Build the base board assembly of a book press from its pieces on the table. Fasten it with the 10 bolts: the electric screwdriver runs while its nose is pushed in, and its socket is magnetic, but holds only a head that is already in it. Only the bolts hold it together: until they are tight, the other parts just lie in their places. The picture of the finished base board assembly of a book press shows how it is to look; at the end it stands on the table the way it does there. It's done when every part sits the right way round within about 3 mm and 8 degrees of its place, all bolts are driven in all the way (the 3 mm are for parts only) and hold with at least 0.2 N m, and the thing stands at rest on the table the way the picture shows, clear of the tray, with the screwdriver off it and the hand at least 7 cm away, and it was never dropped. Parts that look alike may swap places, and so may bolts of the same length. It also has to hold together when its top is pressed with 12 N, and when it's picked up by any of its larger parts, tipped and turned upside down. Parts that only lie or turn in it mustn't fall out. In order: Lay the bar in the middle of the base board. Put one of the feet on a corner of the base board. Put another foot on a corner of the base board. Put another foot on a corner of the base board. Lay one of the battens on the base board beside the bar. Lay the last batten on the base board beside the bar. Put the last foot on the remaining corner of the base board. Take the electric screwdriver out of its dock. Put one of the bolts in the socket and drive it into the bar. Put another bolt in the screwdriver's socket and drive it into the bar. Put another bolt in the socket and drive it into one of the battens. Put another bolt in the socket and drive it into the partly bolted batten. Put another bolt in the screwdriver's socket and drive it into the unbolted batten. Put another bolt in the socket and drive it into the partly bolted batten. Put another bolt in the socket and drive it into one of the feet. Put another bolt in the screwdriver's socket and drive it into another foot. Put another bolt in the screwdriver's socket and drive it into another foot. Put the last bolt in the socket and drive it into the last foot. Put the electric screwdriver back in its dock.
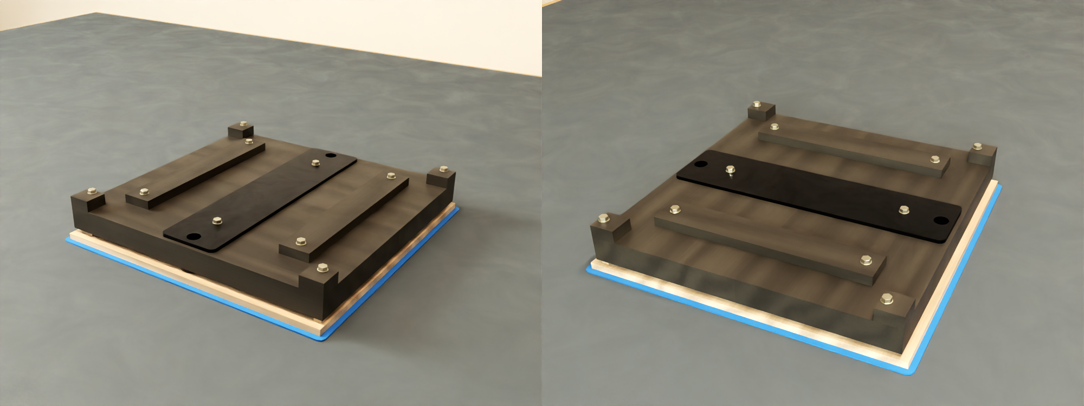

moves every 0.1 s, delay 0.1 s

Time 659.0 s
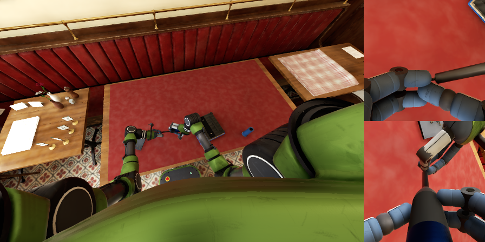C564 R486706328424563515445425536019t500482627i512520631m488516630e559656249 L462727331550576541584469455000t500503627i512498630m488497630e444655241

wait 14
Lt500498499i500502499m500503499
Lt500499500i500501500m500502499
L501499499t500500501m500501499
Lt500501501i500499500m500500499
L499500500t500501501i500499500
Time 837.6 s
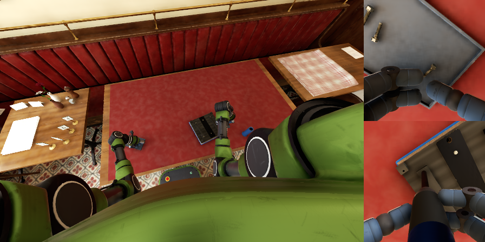C564 R580710346499600500400499501018t500483626i512521630m488516629e556656261 L416743310500600500596500527003t500511629i512490631m488491631e443656238

L501506500
L501505500
L501504500t500495500i500505500m500505500
hold
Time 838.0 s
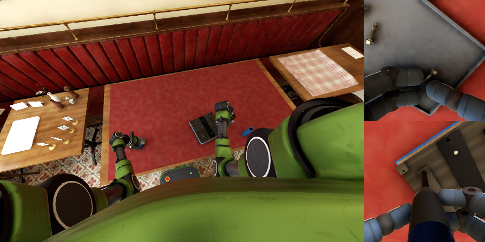C564 R580710346499600500400499501018t500483626i512521630m488516629e556656261 L416745310500600500596500527003t500510629i512490631m488491631e443656239

Li500505500
L500502500t500497498i500503498m500503498
Lt500491494i500508495m500508495
Lt500486489i500512492m500512492
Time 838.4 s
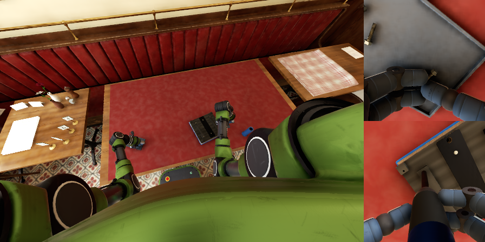C564 R580710346498600500400498501018t500483626i512521630m488516629e556656261 L416745310500600500596500527000t500506628i512495631m488495631e442656239

L501499500
L501496500t500489493i500509495m500509495
L502493500t500490493m500507496
L501490501
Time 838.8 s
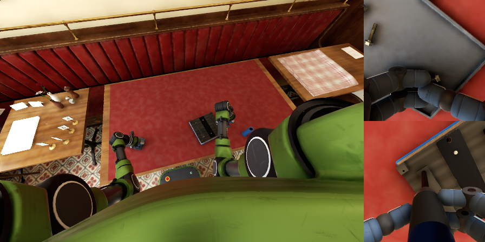C564 R580710346499600500400499501018t500483626i512521630m488516629e556656261 L416745310500600500596500527000t500503627i512497629m488499629e443656239

L501486501t500493495i500507496m500505497
L501482501
L501482500
L501487500
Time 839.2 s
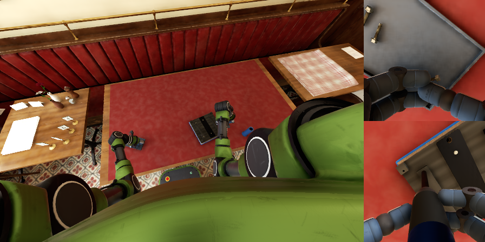C564 R580710346499600500400499501018t500483626i512521630m488516629e556656261 L416741310500600500596500527000t500503627i512497629m488498629e444656238

hold
L501497500
hold
hold
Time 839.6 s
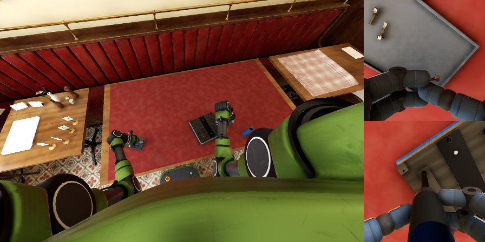C564 R580710346499600500400499501018t500483626i512521630m488516629e556656261 L416739310500600500596500527000t500503627i512497629m488498629e444656237

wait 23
R500510498 L502499501500501500500
R500507498 L508495503503503498500
R501503498 L516490507507507496500
R501499498 L529487512512513492500
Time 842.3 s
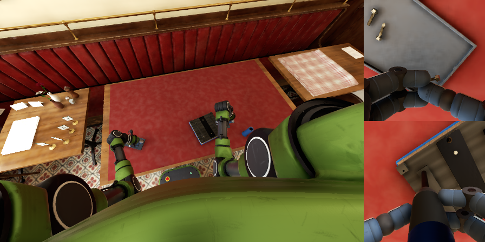C564 R580710346499600500400499501018t500483626i512521630m488516629e556656261 L417738311501600501597499526000t500503627i512497629m488498629e444656237

R500495498 L540487518517518489500
R500490498 L549489521520522487500
R499487498 L553491523522523486500
R494482497500501502500 L555492523523524485500
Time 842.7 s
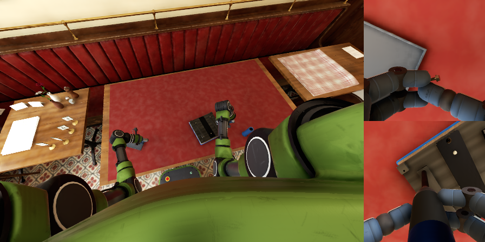C564 R580709345498600500400498501018t500483626i512521631m488516629e555656260 L429734316513598517599486506000t500503627i512497629m488498629e445656234

R485477496501502505500m500489494 L555493524523524484500
R470481493501503509500t500515491 L555493524523524484500
R455486491501504513500 L554493524522523484500
R444492489501505517500i500484492 L547494521520520486500
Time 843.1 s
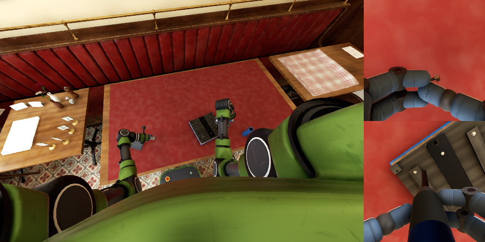C564 R574703344493600501400493503019t500483627i512521631m488516629e555656259 L446732324534588534593473476000t500503627i512497629m488498629e445656236

R438496488501505518500 L538495516516516489500
R436498487501505519500m500490494 L524496510511510493500
R435498486502505519500
R434499485502505520500
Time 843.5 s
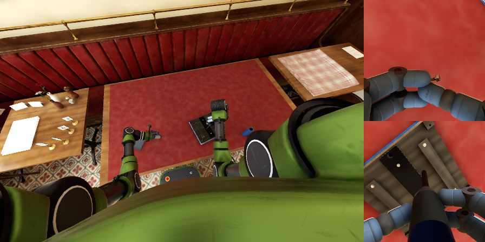C564 R556702340475597502403475508019t500483627i512521631m488516629e555656255 L458730330549577541585469457000t500503627i512497629m488498629e443655242

R434499486502505520500
R434499485501505520500
R435499486501505520500t500515492
R435500486501505520500
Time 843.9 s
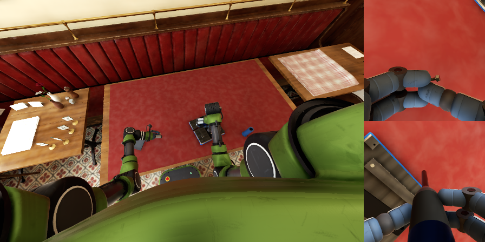C564 R535702336457590506411456513019t500483627i512521631m488516630e556656251 L458730330550576541584469455000t500503627i512497629m488498629e443655242

R435501485501506520500
R435501485502506520500 L501500499
R435501485501505520500t500514492
R435501486502505519500i500485493
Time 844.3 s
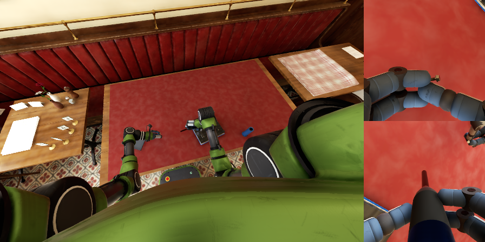C564 R515702332440579510422439517019t500483627i512521631m488516630e558656247 L458730330550576541584469455000t500503627i512497629m488498629e443655242

R437501487502505519500
R445500488501505517500
R456500489501504514500
R471499492
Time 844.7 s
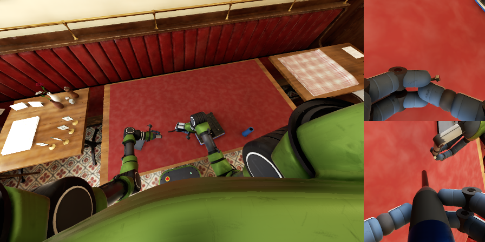C564 R496702328427567514436426520019t500483627i512521631m488516630e560656245 L459730330550576541584469455000t500503627i512497629m488498629e443655242

R484500495
R494499498500500503500
hold
R500499499500500501500
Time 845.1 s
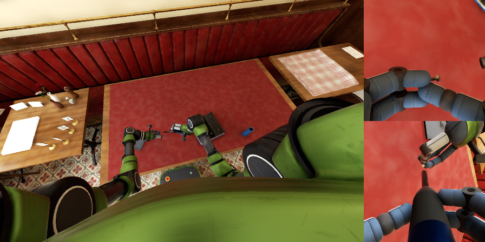C564 R490702326423562515441422521019t500483627i512521631m488516630e561655244 L459730330550576541584469455000t500503627i512497629m488498629e443655243

R500499499
hold
hold
hold
hold
hold
Rt500513492
hold
hold
hold
Rt500514492
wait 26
R500499500501499500500
R497502501506495499500 L501500501
R494504502511490497500 L502500503
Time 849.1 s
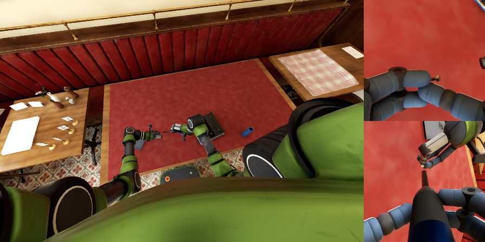C564 R490702326423562516441422520019t500483627i512521631m488516630e561655244 L459730330550576541584469455000t500503627i512497629m488498629e443655243

R491507503516485496500 Li500507497
R490508503519483495500
R490508503519483496500 Lt500493496i500506497
R491507503518484496500 Lt500494496m500505497
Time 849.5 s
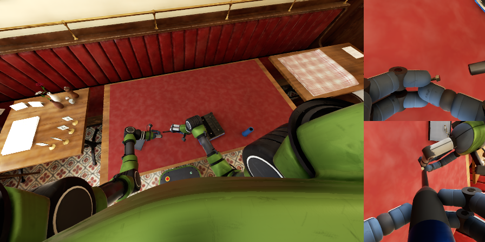C564 R488704327423562514437422502019t500483627i512521631m488516630e562655244 L459730331550576541584469455000t500503627i512497629m488498629e443655243

R494504501513489498500 Lt500495497i500505498m500504498
Li500504498
hold
Lt500496498i500503498m500502498
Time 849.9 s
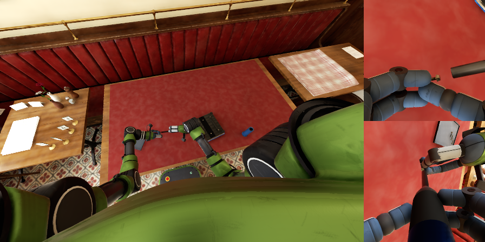C564 R485706328423562513436425481019t500483627i512521631m488516630e563655244 L459730331550576541584469455000t500503628i512498630m488498630e443655243

hold
Lm500503498
hold
hold
hold
hold
hold
hold
hold
hold
hold
hold
hold
Rm500490493
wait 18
Ri500485494
hold
L500499500
L500496500
L501494501500501500500
Rt500513493 L502494500
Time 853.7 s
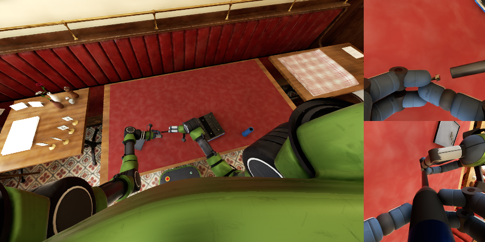C564 R485706328423562514436425480019t500483627i512521631m488516630e563655244 L459730331550576541584469455000t500503628i512497630m488497630e443655244

Ri500486494 L504495500
L504495499
hold
L503496498
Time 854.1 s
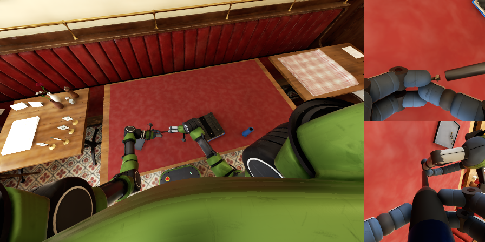C564 R485706328423562514436425480019t500483627i512521631m488516630e563655244 L460728332550576541584469455000t500503628i512497630m488497630e443655243

hold
L503497499
L503497499
hold
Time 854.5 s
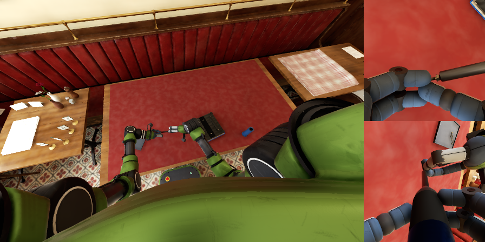C564 R485706328423562514436425480019t500483627i512521631m488516630e563655244 L460728331550576541584469455000t500503628i512497630m488497630e444655242

hold
L500499499
hold
hold
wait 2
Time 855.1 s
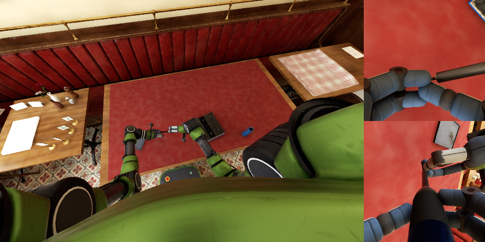C564 R485706328423562514436425480019t500483627i512521631m488516630e563655244 L461727331550576541584469455000t500503628i512497630m488497630e444655242

hold
hold
R501499499500500499500
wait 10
Lt500497499i500502499m500503499
Lt500499499i500501499m500502499
Lt500500501m500501499
Lt500501501i500499500m500500499
hold
L498501500m500501500
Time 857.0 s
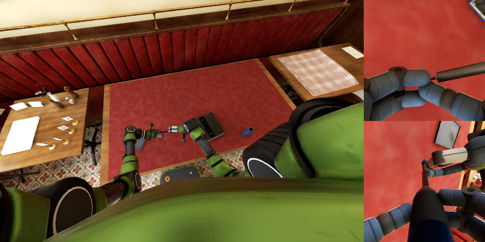C564 R485706328423562514436426480019t500483627i512521631m488516630e563655244 L461727331550576541584469455000t500504629i512496631m488496630e444655242

L495504500i500501499
L492506501
L491507501i500501499
L491508501m500500499
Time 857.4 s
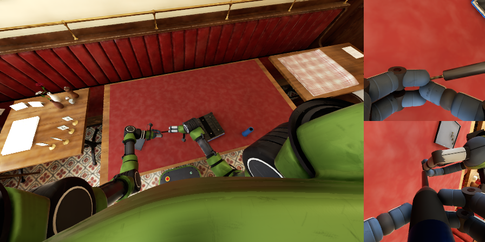C564 R485706328423563514436426480019t500483627i512521631m488516630e563655244 L459728332550576541584469455000t500504629i512496630m488496631e443655243

L492507500
hold
L497502500m500501500
hold
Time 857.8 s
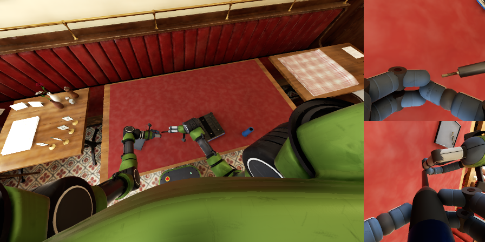C564 R485706328423563514436426480019t500483627i512521631m488516630e563655244 L457731332551576541583469455000t500504629i512497630m488496631e442655245

hold
Lt500501500
hold
hold
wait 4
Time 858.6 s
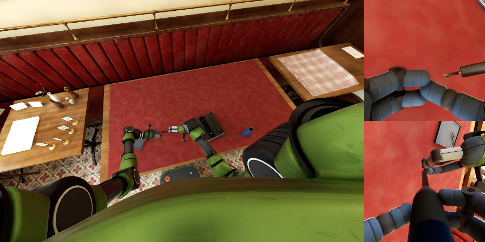C564 R485706328423563514436426480019t500483627i512521631m488516630e563655244 L457731332550576541584469455000t500505629i512497630m488496631e442655246

hold
hold
hold
hold
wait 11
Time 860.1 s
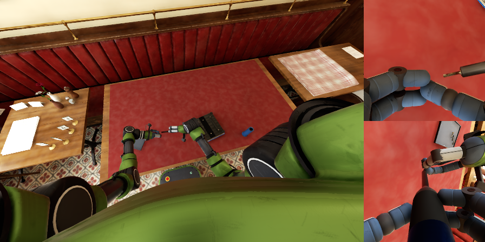C564 R485706328423563514436426480019t500483627i512521631m488516630e563655244 L457731332550576541584469455000t500505629i512497630m488496631e442655246

hold
hold
hold
hold
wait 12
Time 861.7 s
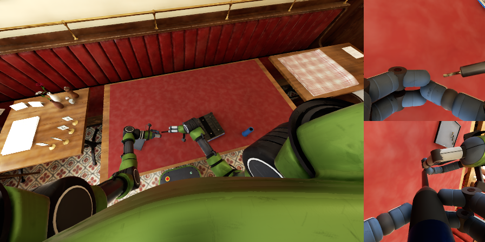C564 R485706328423563514436426480019t500483627i512521631m488516630e563655244 L457731332550576541584469455000t500505629i512497630m488496631e442655246

hold
hold
hold
hold
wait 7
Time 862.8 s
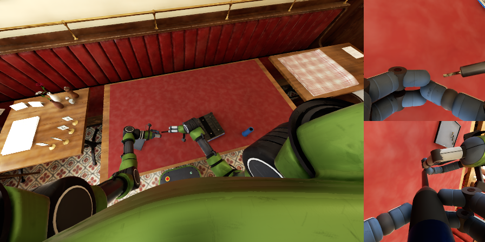C564 R485706328423563514436426480019t500483627i512521631m488516630e563655244 L457731332550576541584469455000t500505629i512497630m488496631e442655246

hold
hold
hold
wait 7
Rm500489492
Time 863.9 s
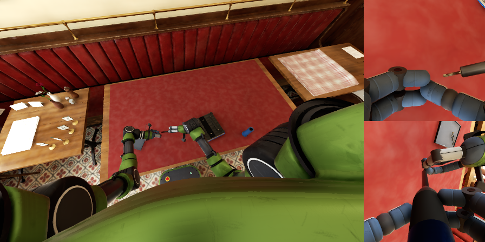C564 R485706328423563514436426480019t500483627i512521631m488516630e563655244 L457731332550576541584469455000t500505629i512497630m488496631e442655246

hold
hold
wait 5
R503498502500499499500 L499499499501502501500
R512495508500497494500 L493499498503509503500t500502500i500498500m500498499
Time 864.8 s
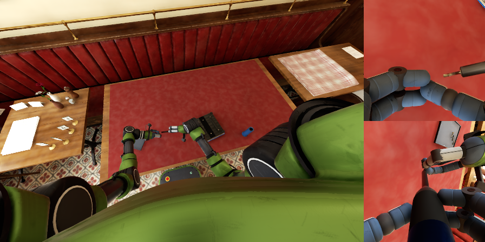C564 R485706328423563514436426480019t500483627i512521631m488516630e563655244 L457731332550576541584469455000t500505629i512497630m488496631e442655246

R522491517500495487500 L486500497505518506500t500504501i500495501m500496500
R533488528499492479500 L478501495508528509500t500505501i500494501m500495500
R539487539499489473500 L473502495511535511500m500496500
R543487545499488469500 L470502493514538513500t500503500
